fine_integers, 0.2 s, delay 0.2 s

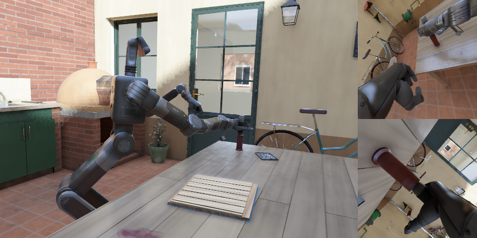R 786 -29 904, 90 -42 -8, 40 90 -19, 96, tips 15 -12 123, 21 106 124, 4 106 125, -13 107 121, -28 104 102. L 517 260 954, 0 1 -100, -94 34 0, 7, tips 17 -32 106, 18 -63 108, 6 -43 74, -10 -41 66, -22 -39 59. Base. Camera -181 -1517 1198, 31 94 -14, 95 -30 3
78590,-2864,90437,2077,16629,-4728,9600,1470,-1239,12290,2126,10557,12428,409,10612,12523,-1280,10658,12141,-2795,10401,10243,51672,26021,95377,-18036,25656,78,654,1726,-3153,10626,1772,-6284,10801,648,-4331,7387,-1013,-4071,6553,-2151,-3895,5913,0,0,0

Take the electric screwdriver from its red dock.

78964,-3127,90413,2073,16619,-4738,9600,1469,-1247,12315,2123,10556,12433,406,10625,12522,-1280,10672,12137,-2797,10351,10269,51653,26025,95387,-18037,25660,81,667,1718,-3162,10625,1771,-6268,10792,645,-4343,7409,-1011,-4072,6480,-2149,-3908,5850,3,12,2
